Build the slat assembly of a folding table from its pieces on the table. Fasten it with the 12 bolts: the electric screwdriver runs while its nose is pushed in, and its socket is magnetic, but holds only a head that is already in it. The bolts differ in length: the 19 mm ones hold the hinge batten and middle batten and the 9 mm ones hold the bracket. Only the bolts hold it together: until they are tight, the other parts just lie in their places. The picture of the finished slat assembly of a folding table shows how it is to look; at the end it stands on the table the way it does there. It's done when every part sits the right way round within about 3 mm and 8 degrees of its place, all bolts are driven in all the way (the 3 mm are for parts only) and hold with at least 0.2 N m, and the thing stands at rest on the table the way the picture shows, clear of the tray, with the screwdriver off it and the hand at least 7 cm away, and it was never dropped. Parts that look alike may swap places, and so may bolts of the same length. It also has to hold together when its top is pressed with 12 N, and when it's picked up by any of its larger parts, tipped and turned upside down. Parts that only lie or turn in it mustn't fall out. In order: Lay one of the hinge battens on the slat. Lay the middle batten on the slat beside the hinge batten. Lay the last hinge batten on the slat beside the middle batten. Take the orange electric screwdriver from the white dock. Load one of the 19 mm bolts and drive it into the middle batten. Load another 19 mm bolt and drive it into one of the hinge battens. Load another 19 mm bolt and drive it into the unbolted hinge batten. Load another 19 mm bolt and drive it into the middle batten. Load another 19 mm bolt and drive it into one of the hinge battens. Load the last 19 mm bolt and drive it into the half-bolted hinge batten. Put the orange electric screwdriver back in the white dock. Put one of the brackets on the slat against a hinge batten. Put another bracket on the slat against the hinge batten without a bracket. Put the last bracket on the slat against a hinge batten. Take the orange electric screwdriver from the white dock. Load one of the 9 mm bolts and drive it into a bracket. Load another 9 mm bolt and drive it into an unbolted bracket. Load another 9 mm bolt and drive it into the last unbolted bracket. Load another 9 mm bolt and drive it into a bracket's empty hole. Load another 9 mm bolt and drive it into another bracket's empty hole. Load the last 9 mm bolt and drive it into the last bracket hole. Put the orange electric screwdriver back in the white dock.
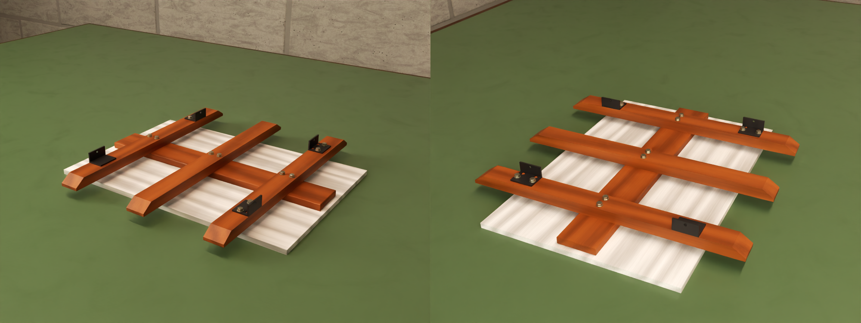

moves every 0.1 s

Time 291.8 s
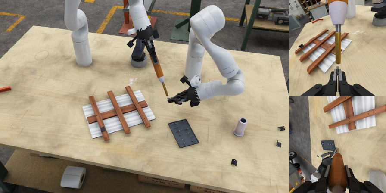C545 R511689495532584456495548588031e427579563 L531729472421557523544526586002e554618457

hold
L500499500
hold
hold
R500499500
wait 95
R500500500
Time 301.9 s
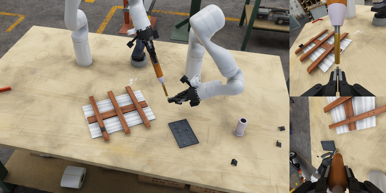C545 R511689495532584456495548588031e427579563 L531729472421558523544526586002e554618457

R501501500
R502502499
R502502499
R502502498
R502503498
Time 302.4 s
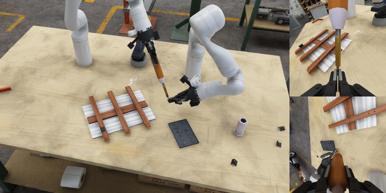C545 R512690495532584456495548588031e428579562 L531729472421558523544526586002e554618457

R502503498
R502503497
R502504497
R502505497
R502506497
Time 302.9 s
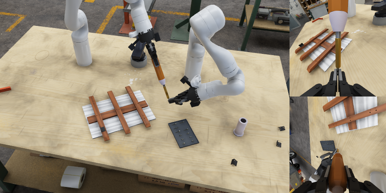C545 R513692494532584456495548588031e430580561 L532730471422558522544526586002e554618457

R501506497
R500506497
hold
R501501499
R500500500
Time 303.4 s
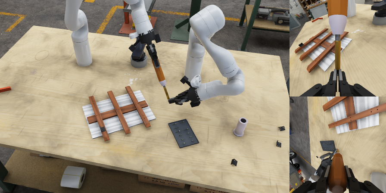C545 R513692493532584456495548588030e431580560 L532730471422558522544526586002e554618457

R498500500
R498500500
R499500500
R500500500
R500500500
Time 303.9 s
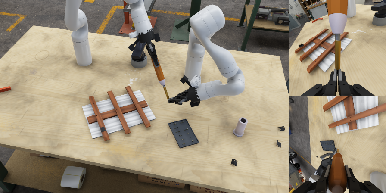C545 R513692494532584456495548588031e430580561 L532730472422558522544526586002e553618457

hold
hold
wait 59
R499500500
L499499500500500501503
R499499500
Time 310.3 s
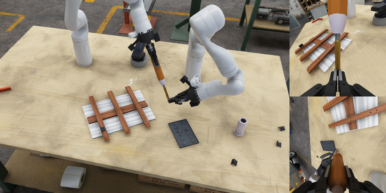C545 R512692494532584456495548588031e430580561 L531729472421558522544526586002e554618457

hold
R500498501
L501500500
L503498499
L506496498
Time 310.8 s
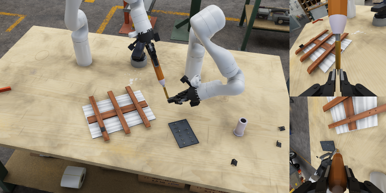C545 R512692494532584456495548588031e430580561 L531729472421557523544526586008e554618457

R499496501 L510493495498501499500
R498494501 L513491493496504498500
R494490502501500500500 L514491491491507498500
R488487501502500501500 L511494489486510497500
R480483497504500503500 L507497488482514496500
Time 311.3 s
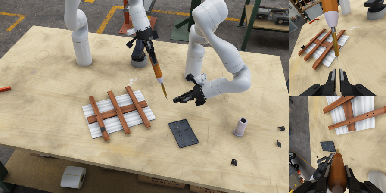C545 R509688495531585458495546589031e426579562 L538725468425563522552536577008e555611462

R473483493506500505500e480498495 L503499488481516495500
R469485487508500506500 L502500488482515495500
R468489484509500507500 L500501489484514495500
R465491479510500507500 L500502488484516495500
R461494477510500508500 L499502487483518494500
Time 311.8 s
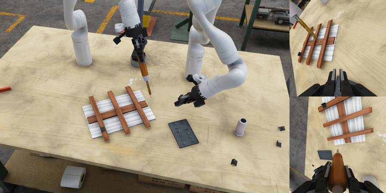C545 R493681488521594471490531594031e419579558 L539725462437575519574551544008e550603471

R458497474511500509500 L499502486482519494500
R458500473512500509500 L499503487483520494500
R460505473511500509500 L500504486484520493500
R462511475511500509500 L499503487485521493500
R468518480510501508500 L499503487486521492500
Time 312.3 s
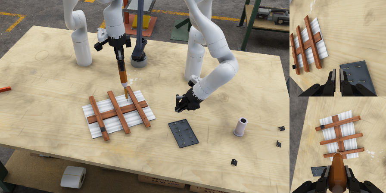C545 R472682475505600492486509599031e422583543 L539727455452587515587549497008e545598480

R475522484507501506500 L499503487486522492500
R486521491504500504500 L499504487487522492500
R492517496502500503500 L499505487488522492500
R497511499 L498505487489523492500
R500506500 L499505488490523491500
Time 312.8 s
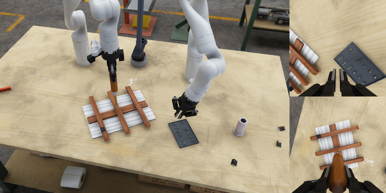C545 R464692470498600500486500599031e425587534 L538730449468594510583533456008e539596486

R501502500 L499506489491524491500
R500500500 L499506488492524491500
L500508489493523490500
L499509491494523490500
L499511493495521491500
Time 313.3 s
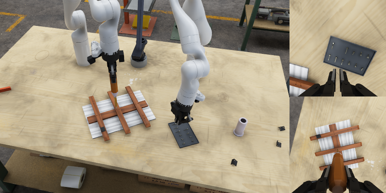C545 R464693470498600500486500599031e425587533 L538734442490599505555510417008e531597489

L499513494496517493500
L500515497497511495500
L501516499498506497500
L501513500
L500509500
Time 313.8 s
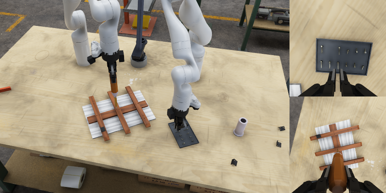C545 R464693470498600500486500599031e425587533 L538741440499600502538502408008e526601486

L500504500
hold
hold
hold
hold
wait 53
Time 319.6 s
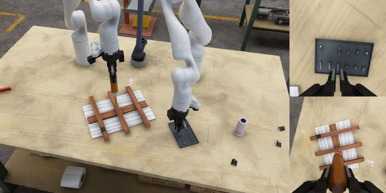C545 R464693470498600500486500599031e425587533 L538742440499600501539502408008e526601486

hold
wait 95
L500501500
R500500500 L500502500
R500501500 L500505500
R500502500 L500507500500501500500
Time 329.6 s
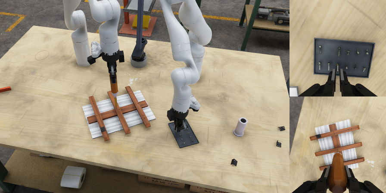C545 R464693470498600500486500599031e425587533 L538744440499600501539502408008e526602485

R500503501 L500508500
R500503501 L500507500
R500503500 L500506500
L500505500
R500501500 L500503500
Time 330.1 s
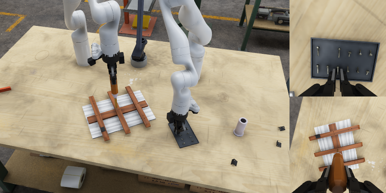C545 R464695470498600500486500599031e425587533 L538747440499600501538502407008e525604483

R500501500 L500502500
R500501500 L500502500
L500502500
R500499500
hold
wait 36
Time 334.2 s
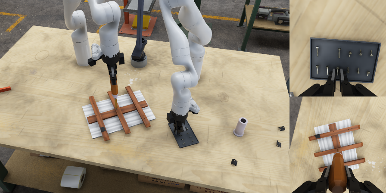C545 R464696470498600500486500599031e425587533 L538748440499600501538502407008e525604482

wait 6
R500500500 L500501500500500500495
R500501500
R500502500
R500504500
R500505501 L500500500
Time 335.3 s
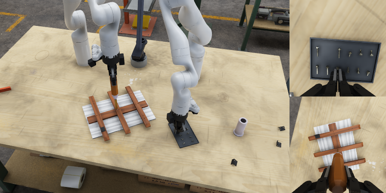C545 R464697470498600500486500599031e426588532 L538748440499600501538502407002e525604482

R500506501 L500498500
R500505501 L500492500500501500500
R500507502 L500485500500503501500
R500507502 L499478500500507501500
R499506502 L500473500500513502500
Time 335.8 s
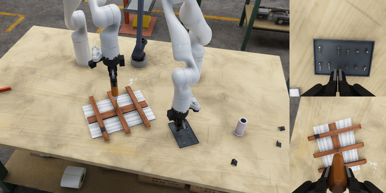C545 R464699470498600499486501599031e426588532 L538742440498600502533502406002e527601486

R499506501 L498469500501519503500
L498468500501523504500
L496468500500526504500
L497468501500527504500
R500506501 L495467501500527505500
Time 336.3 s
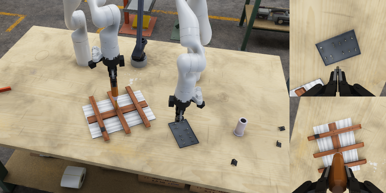C545 R464699470498600499486501599031e426588532 L537727440493600503495503400002e539591494

L495468502500527505500
L494468502499527505500
L493469503498527505500
L491469503498527505500
L489470503498526506500
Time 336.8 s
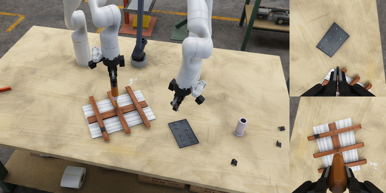C545 R464700470498600499486501599031e426588532 L533708440486599507442497418002e550585501

L488470503498526506500
R499506501 L486471503497526506500
L483472505497526506500
L482474505496526506500
L478477506496526506500
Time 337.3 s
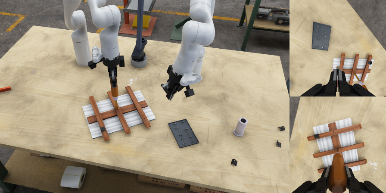C545 R464700470498600499486501599031e426588532 L525692442479597509411485456002e555582507

L476480506495526507500
L474485508495526507500
L472490508495526507500
L470498508494526507500
R499506502 L470505508493525507500
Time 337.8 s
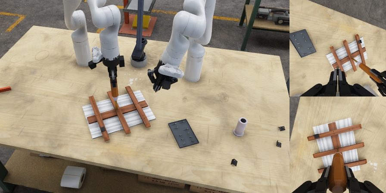C545 R464700470498600499486501599031e426588532 L510685445473596511404472505002e557582508

L472511509493525507500
R500505501 L475515508493524507500
R500505501 L478519506493524508500
L481524506493524508500e508506482
L484527505492524508500e515507477
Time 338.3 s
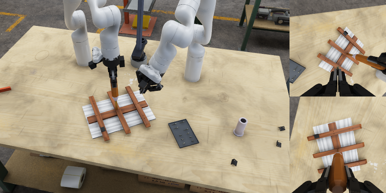C545 R464700470498600499486501599031e426588532 L497692449466593512419465547002e557584502

L486529505491524508500e518509474
L488529504490524509500e520512471
R500506501 L490531503490524509500e523515467
L492531503490524509500e525520463
L492531503490523509500e526523462
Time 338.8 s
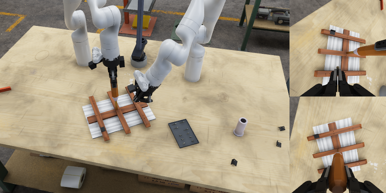C545 R464700470498600499486501599031e426588532 L489710452458590514460468586002e567592485

L493531502489523509500
R499505501 L495532502489523509500
L496533501489523509500
L497533501488523509500
L498532500488521509500
